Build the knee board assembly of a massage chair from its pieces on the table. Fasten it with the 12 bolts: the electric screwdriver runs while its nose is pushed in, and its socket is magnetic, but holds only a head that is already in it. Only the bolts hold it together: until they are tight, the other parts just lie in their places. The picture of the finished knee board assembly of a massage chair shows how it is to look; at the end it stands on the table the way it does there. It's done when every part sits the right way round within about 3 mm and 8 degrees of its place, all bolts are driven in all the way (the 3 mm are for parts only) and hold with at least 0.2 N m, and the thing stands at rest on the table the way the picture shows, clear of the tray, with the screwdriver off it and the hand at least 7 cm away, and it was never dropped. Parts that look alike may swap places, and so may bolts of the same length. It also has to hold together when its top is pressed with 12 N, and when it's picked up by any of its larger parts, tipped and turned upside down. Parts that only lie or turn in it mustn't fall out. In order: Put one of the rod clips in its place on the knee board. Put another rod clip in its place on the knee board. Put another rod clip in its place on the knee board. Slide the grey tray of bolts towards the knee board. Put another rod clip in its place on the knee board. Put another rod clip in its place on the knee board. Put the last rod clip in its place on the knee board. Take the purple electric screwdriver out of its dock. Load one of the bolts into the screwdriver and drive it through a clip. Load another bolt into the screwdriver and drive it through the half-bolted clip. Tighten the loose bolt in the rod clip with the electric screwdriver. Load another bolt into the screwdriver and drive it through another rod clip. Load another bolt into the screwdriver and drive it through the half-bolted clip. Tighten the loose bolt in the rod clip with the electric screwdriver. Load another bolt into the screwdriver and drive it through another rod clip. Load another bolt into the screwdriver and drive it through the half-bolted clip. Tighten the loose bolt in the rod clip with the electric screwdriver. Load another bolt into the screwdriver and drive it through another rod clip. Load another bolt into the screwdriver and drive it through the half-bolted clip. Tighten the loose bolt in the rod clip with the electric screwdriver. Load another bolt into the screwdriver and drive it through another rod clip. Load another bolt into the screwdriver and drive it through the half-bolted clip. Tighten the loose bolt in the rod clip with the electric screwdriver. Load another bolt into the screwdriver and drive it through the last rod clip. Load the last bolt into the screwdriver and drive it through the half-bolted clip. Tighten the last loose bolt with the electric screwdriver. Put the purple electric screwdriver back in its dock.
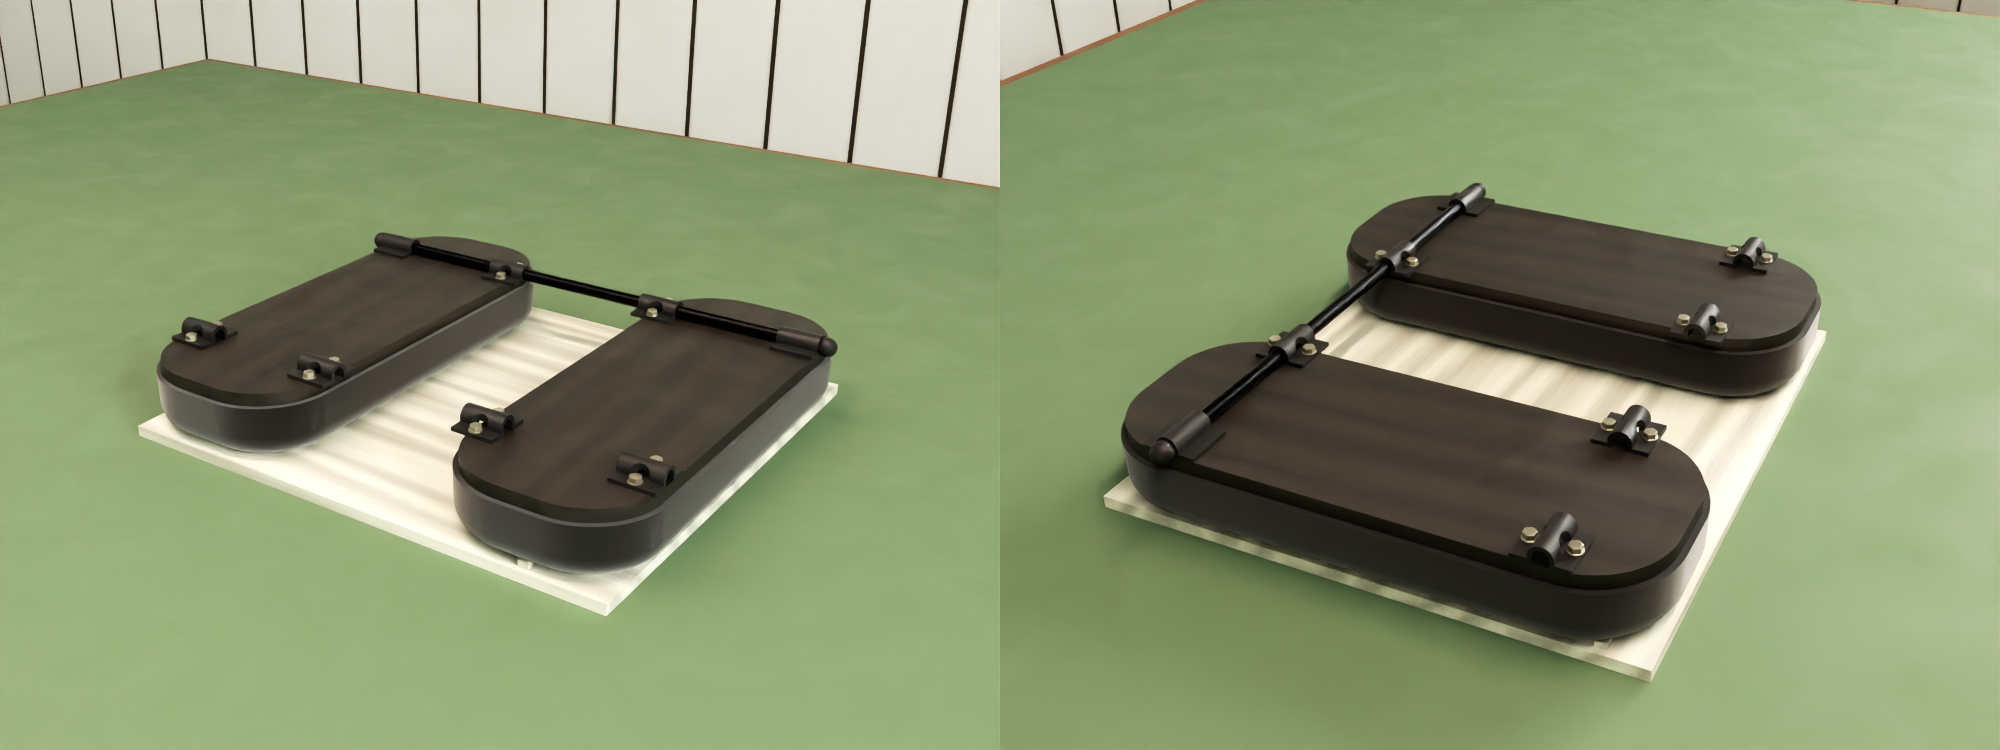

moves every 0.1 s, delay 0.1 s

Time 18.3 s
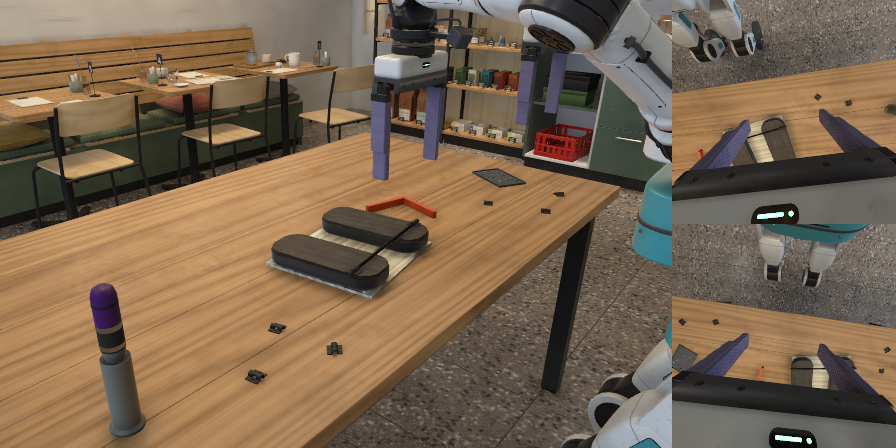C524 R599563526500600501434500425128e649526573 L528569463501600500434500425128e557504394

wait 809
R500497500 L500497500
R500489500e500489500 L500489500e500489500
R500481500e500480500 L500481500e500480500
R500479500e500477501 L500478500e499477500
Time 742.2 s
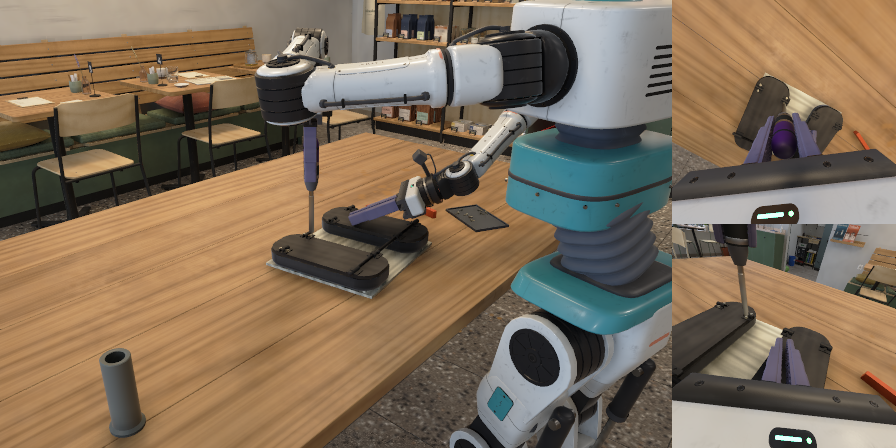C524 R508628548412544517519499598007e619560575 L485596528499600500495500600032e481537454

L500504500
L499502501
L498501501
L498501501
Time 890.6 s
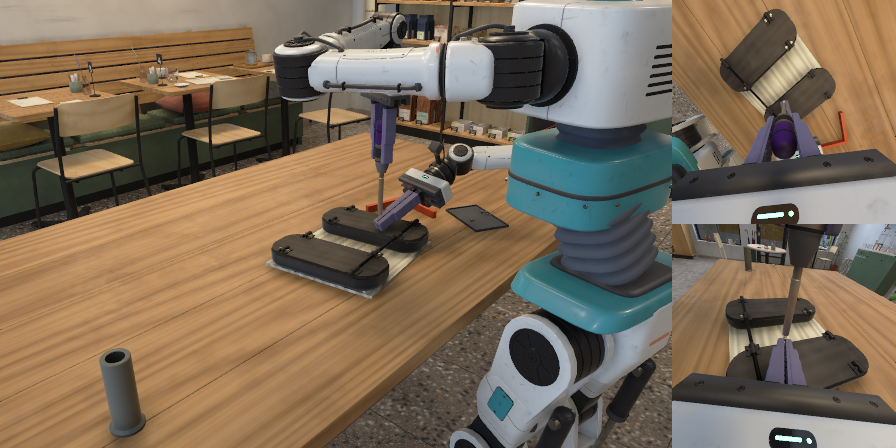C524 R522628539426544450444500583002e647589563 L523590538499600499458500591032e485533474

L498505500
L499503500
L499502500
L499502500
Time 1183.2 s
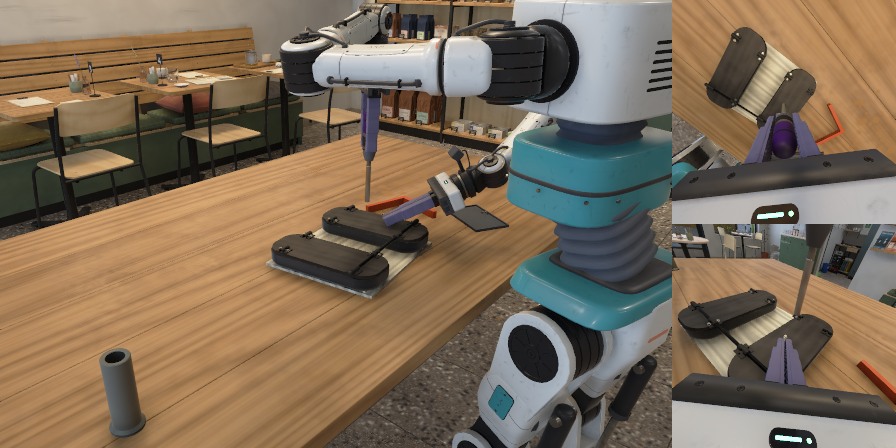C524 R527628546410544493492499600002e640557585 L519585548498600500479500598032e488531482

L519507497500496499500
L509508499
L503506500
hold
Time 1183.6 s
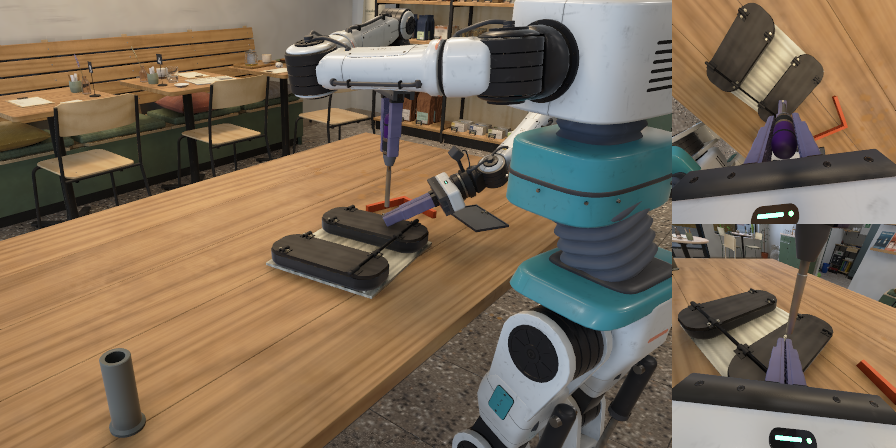C524 R527628546410544494492499600002e640557585 L528589546498600500473500596032e490534484

hold
hold
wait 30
L497501499
L494503498
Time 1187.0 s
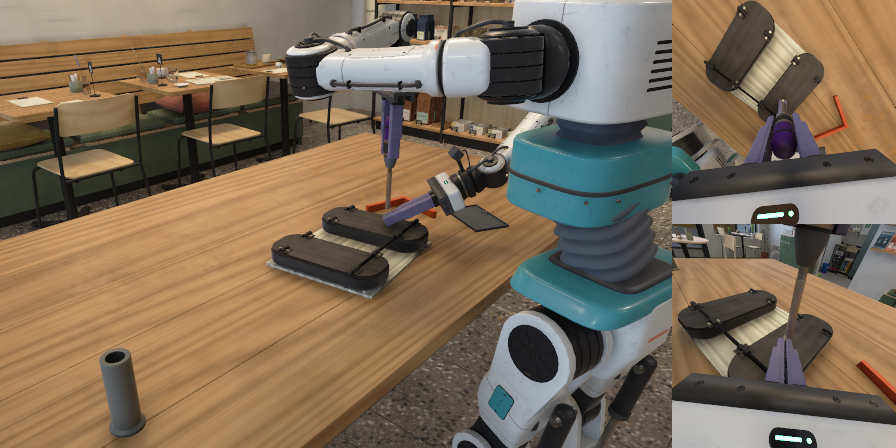C524 R527628546410544494492499600002e640557585 L528589546498600500473500596032e489534484

L493505498
L495505499
R501506501 L497504500
L499503500
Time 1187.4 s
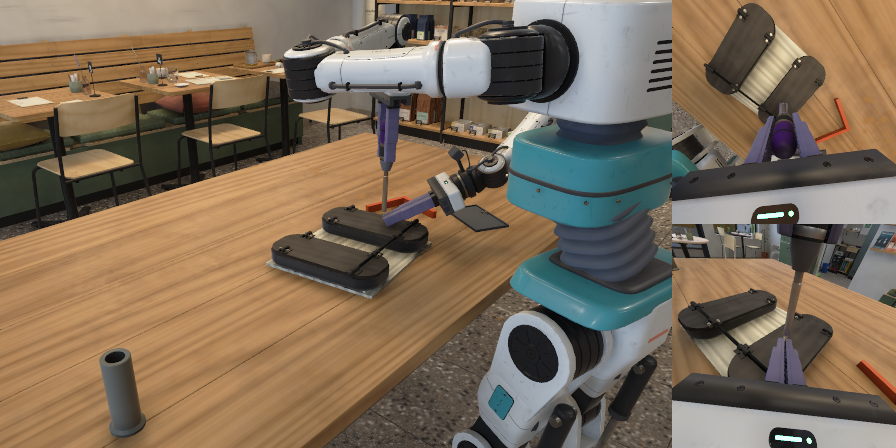C524 R527628546410544494492499600002e640557585 L526591545499600499473500596032e489535482

L500502500
L500502500
L499502500
L498501499
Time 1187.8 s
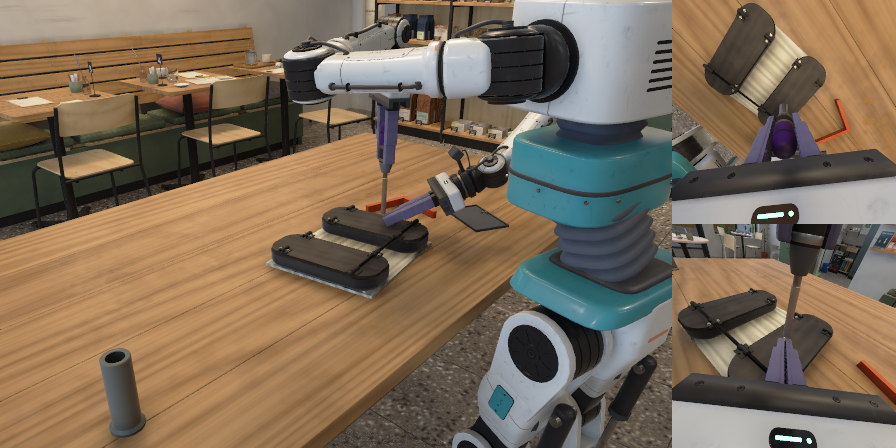C524 R527628546410544494492499600002e639557585 L526592545498600500473500596032e489535482

hold
L501501499
L502501499
L503501499
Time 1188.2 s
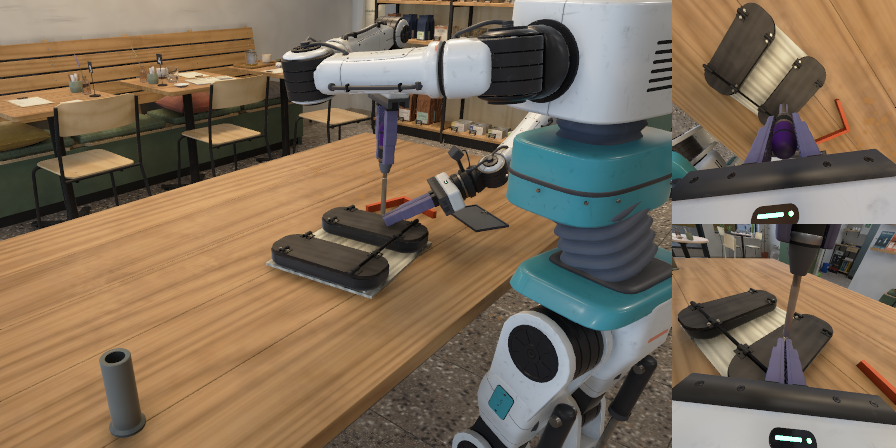C524 R527628546410544494492499600002e639557585 L526592545499600500473500596032e488535482

L502500501499497499500
L501500502499493499500
L500499503499490499500
L500499504500490499500
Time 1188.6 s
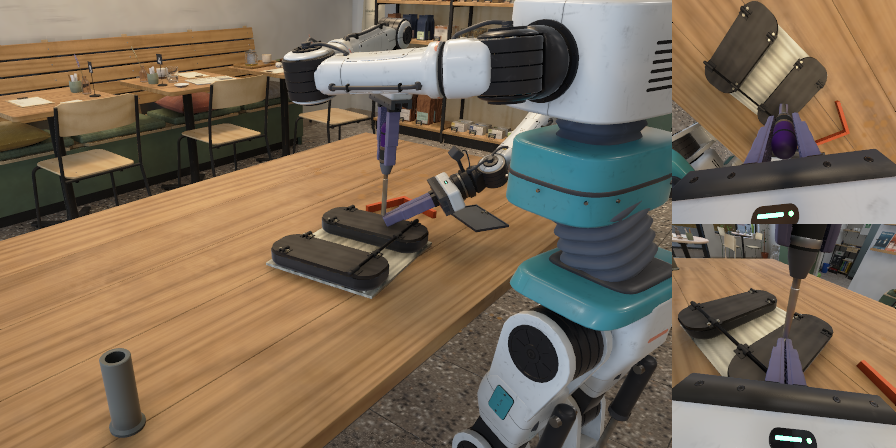C524 R527628546410544493492499600002e640557585 L526592545498600499467500594032e489536483

L499499502501497499500
L498499501501506499500
L497499500501513499500
L497499499501516500500
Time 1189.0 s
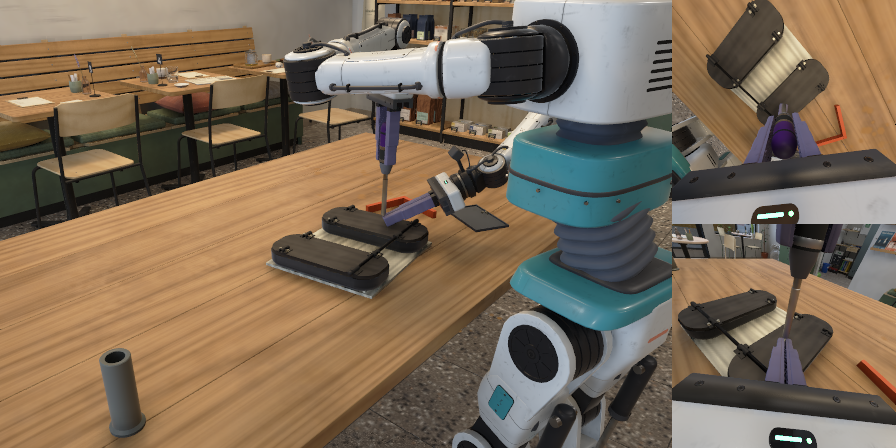C524 R527628546410544494493499600002e640557585 L526592546499600498467501595032e489536482

L499499499501516500500
L501500500500512501500
L501500501500501501500
L501500500500491500500e500497500
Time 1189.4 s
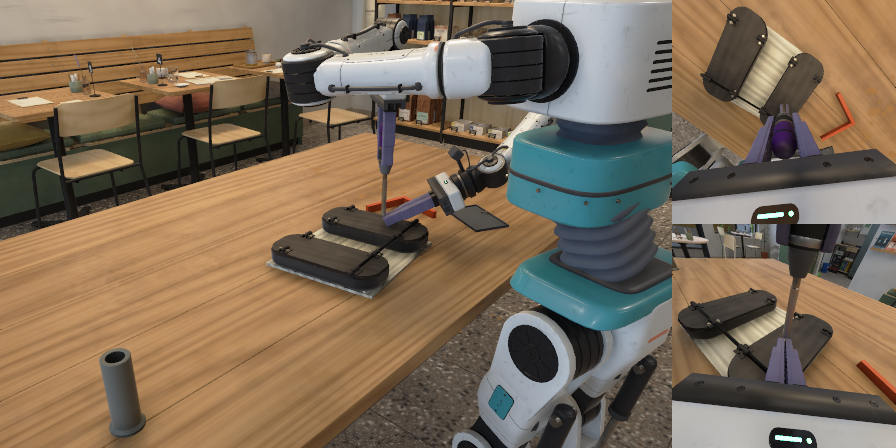C524 R527628546410544494492499600001e640557585 L526592545499600500486500599032e489536482

L500500500500491500500
hold
hold
L499500500500500499500
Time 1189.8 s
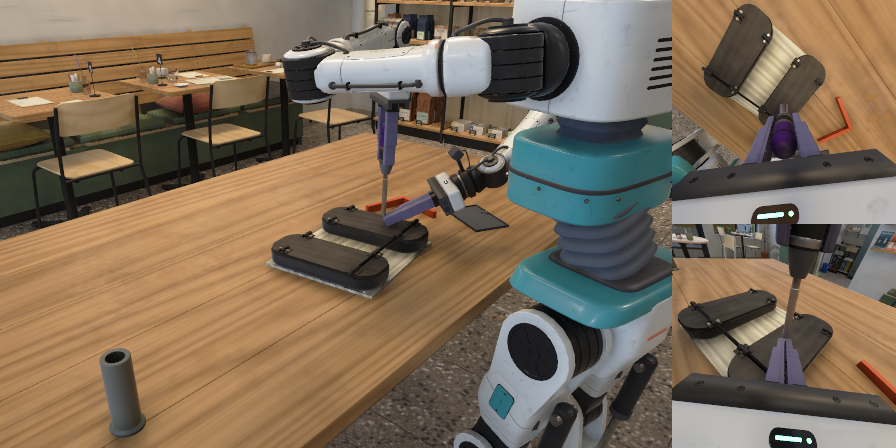C524 R527628546410544494492499600002e640557584 L526592545498600499477500597032e489535482

hold
hold
hold
hold
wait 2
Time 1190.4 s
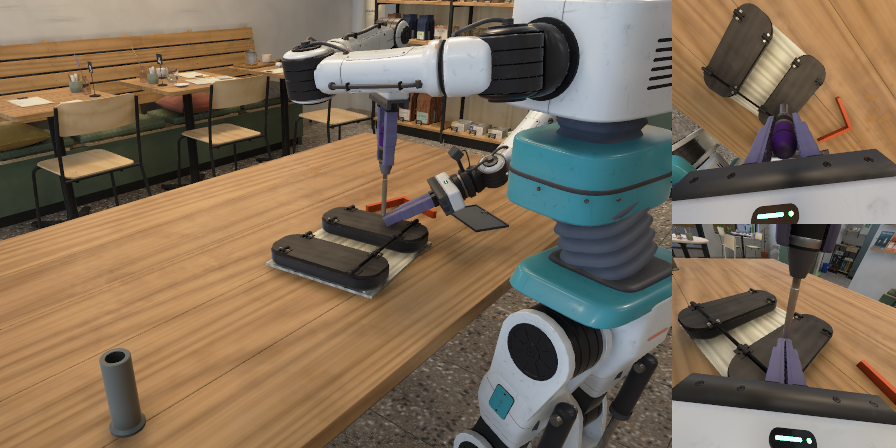C524 R527628546410544494493499600002e640557584 L526592545499600500477500597032e488535482

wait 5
R501507501500500498514
R501507501500500498507
L500500501
hold
hold
hold
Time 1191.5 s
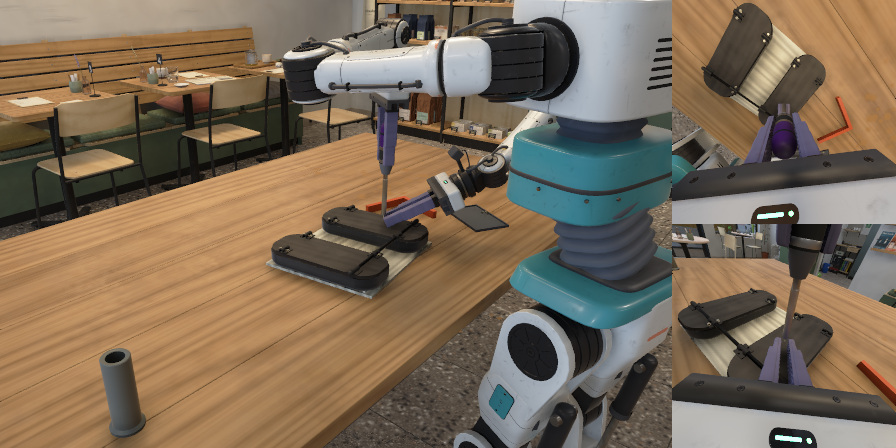C524 R527628546410544493492499600007e640557584 L526592545499600499477500597032e489535482

hold
hold
hold
hold
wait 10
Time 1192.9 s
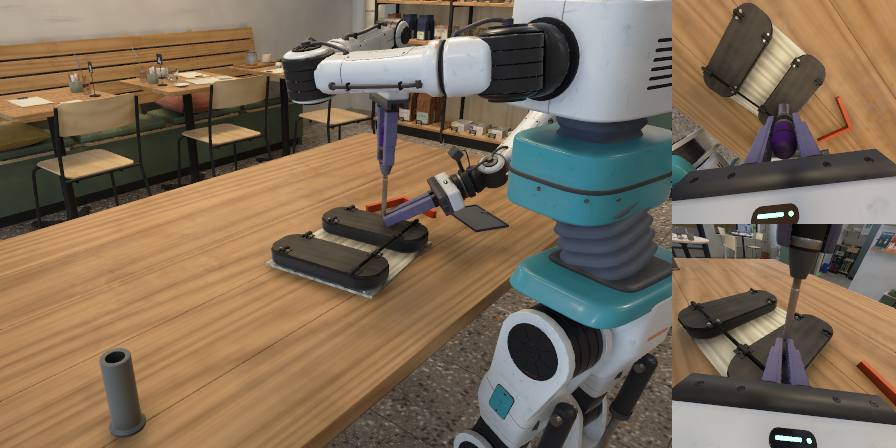C524 R527628546410544493492499600007e640557584 L526592545499600500477500597032e489535482

hold
hold
hold
hold
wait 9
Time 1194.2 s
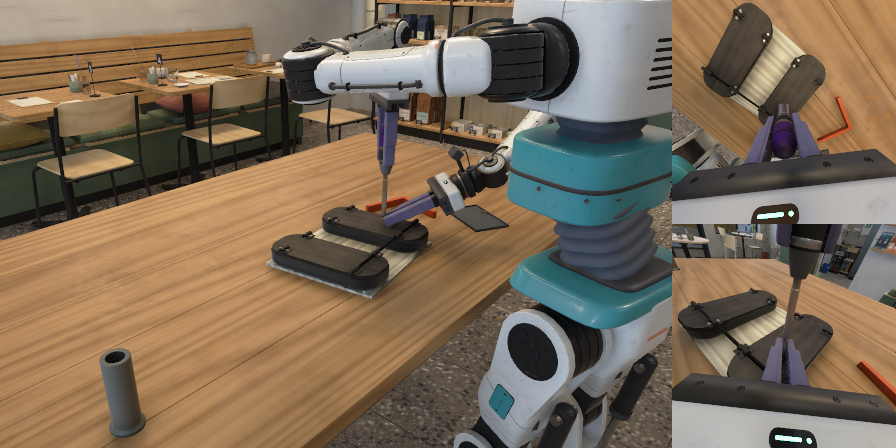C524 R527628546410544493492499600007e640557584 L526592545499600500477500597032e489535482

hold
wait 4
L500497500
L500489500
L501480499
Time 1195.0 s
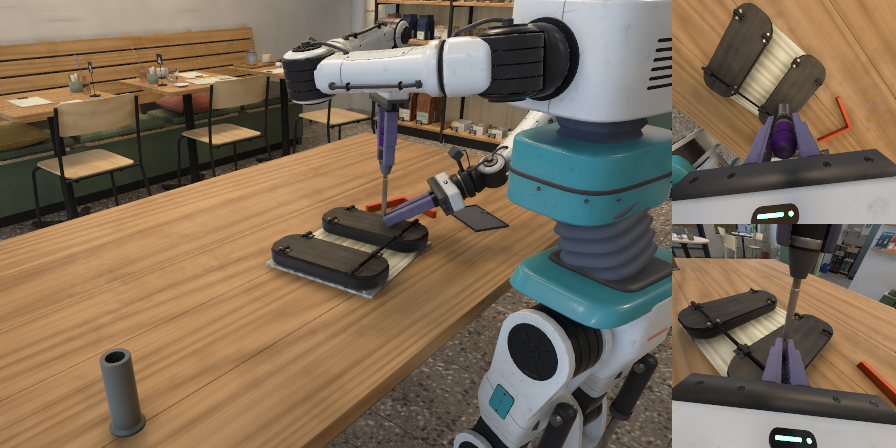C524 R527628546410544493492499600007e640557584 L526592545499600499477500597032e489534482

L504472493
L509472484e496478494
L515482473
L519498467e494493486
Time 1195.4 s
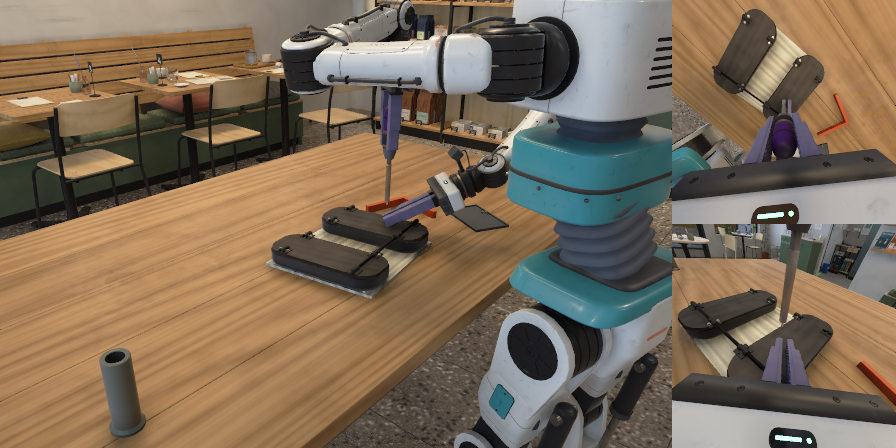C524 R527628546410544493492499600007e640557584 L529580540499600500477500597032e487527479

Re496501502 L518513470
L513521479e497509492
L507524488
L503519496
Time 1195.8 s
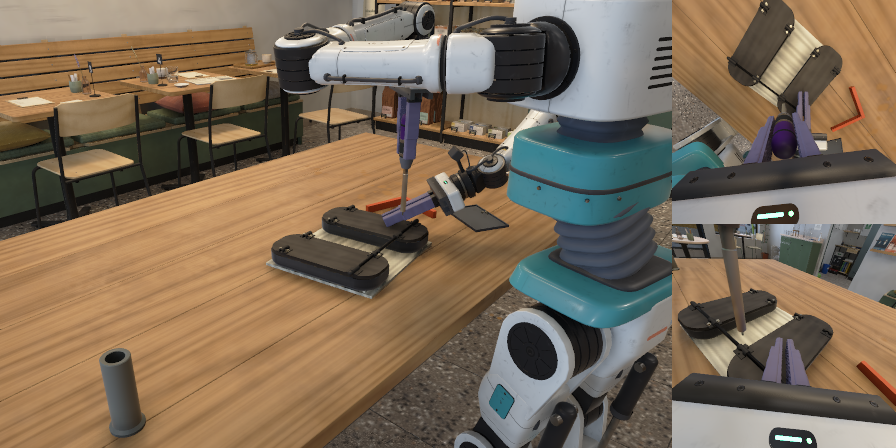C524 R527628546410544493492499600007e640557585 L536587529499600500477500597032e485531475

L501515498
L500510500
hold
hold
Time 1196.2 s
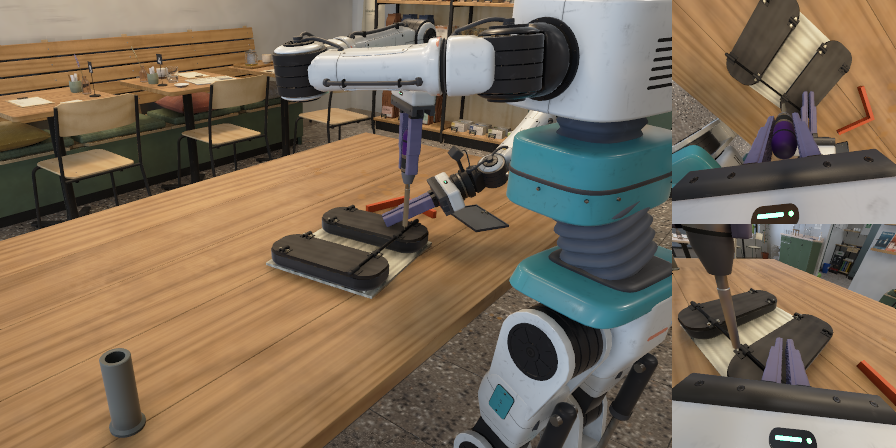C524 R527628546410544493492499600007e640557584 L537593528499600499477500597032e485533475

hold
hold
hold
hold
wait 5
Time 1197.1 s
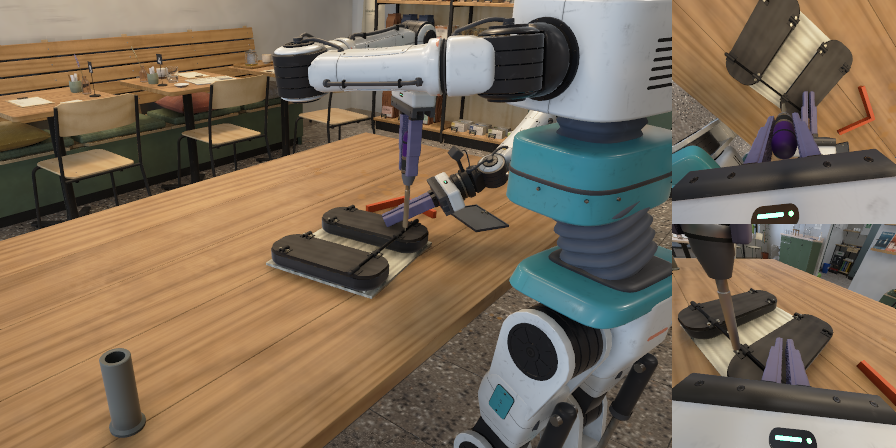C524 R527628546410544493492499600007e640557584 L537593528499600500477500597032e485533475

hold
hold
hold
hold
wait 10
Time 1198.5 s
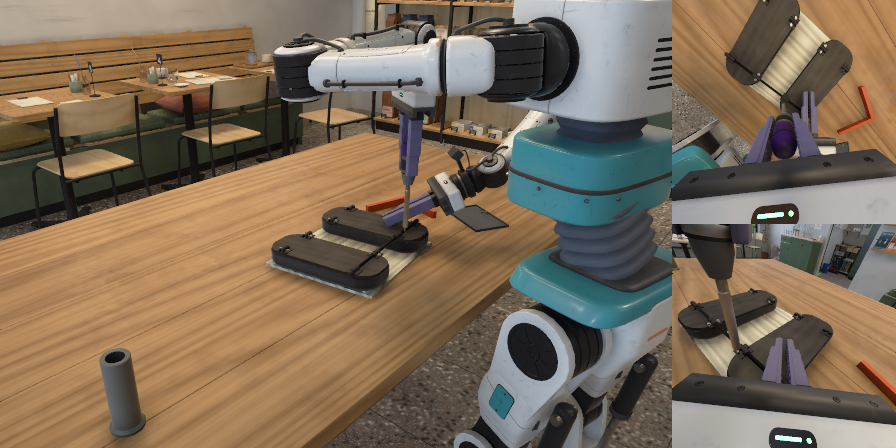C524 R527628546410544493492499600007e640557584 L537593528499600500477500597032e485533475

hold
hold
hold
hold
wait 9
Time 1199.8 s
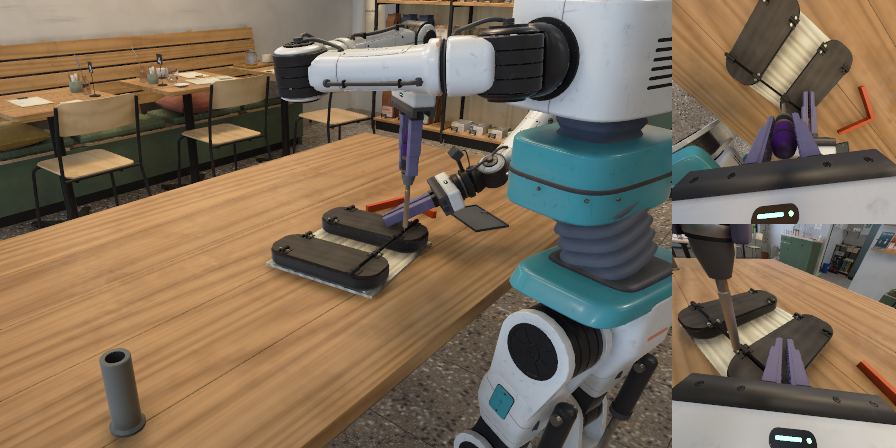C524 R527628546410544493492499600007e640557584 L537593528499600500477500597032e485533475

L498501500
L495504499
L495506498
L496506498
L498505499
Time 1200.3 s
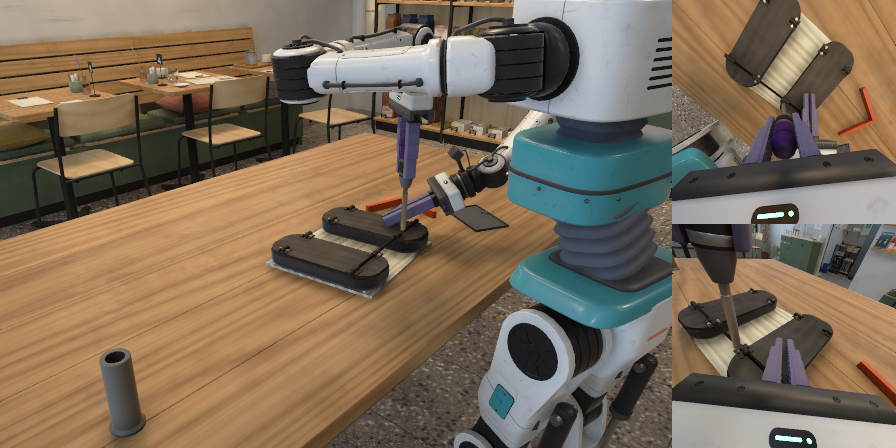C524 R527628546410544493492499600007e640557584 L535594528499600499477500597032e485534473

L500503500
L500502501
L500502501
L500502500
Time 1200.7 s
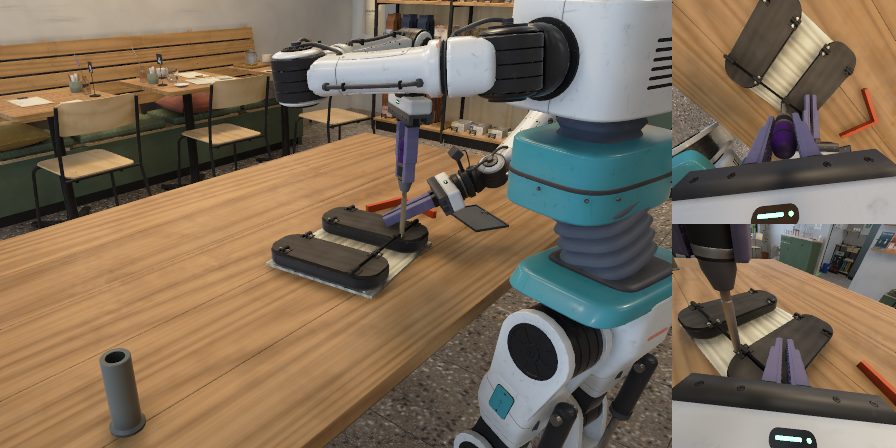C524 R527628546410544493492499600007e640557584 L535596527499600500477500597032e485535473

L500502500
hold
L499500500
hold
